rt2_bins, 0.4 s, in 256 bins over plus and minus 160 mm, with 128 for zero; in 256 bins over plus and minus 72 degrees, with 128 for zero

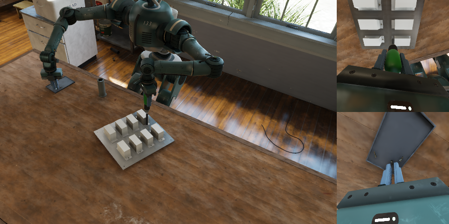R 535 -309 24, 0 0 -100, -75 66 0, 9. L 378 304 180, 0 0 -100, -42 -91 0, 35. Base. Camera 1137 1023 1091, -58 -44 -68, -65 76 5

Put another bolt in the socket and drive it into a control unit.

0 128 128 122 128 128 128 233 132 123 171 128 128 128 254 128 128 128
